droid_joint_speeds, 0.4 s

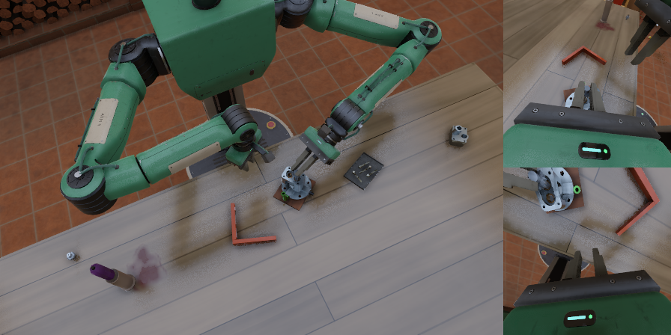R joints 96 29 -93 126 -86 87 -118, 409 -57 145, 0 0 -100, 57 -82 0, 22. L joints 63 56 -75 127 85 -36 -14, 484 66 130, 20 -82 -54, -97 -24 0, 11. Torso joints 537. Camera 897 -159 1062, -45 10 -88, 39 92 -9

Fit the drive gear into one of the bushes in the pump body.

[0.00, 0.00, 0.00, 0.00, 0.00, 0.00, 0.00, 0.80, -0.09, 0.05, 0.02, -0.01, 0.13, 0.14, -0.18, 1.00, 0.000]
